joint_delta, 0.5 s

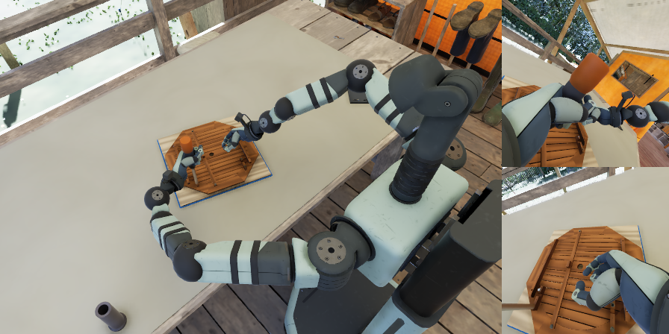R joints 112 6 55 84 26 8 48, 606 99 79, 12 84 -53, 81 -39 -44, 6, tips 15 26 90, 15 52 92, 6 37 62, -8 34 55. L joints 89 50 58 67 -50 -52 23, 563 185 167, -37 -93 4, -93 37 0, 0, tips 29 -53 87, 17 -31 58, 5 -30 57, -8 -28 52. Torso joints 583. Base. Camera -74 531 994, 48 -39 -79, -66 -75 -4

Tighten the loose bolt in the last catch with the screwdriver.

R502502500505500502501501t500500500i500500500m500500500r500500500 L530502492510517503509501t499498499i502492489m500491491r499491493 B500500500
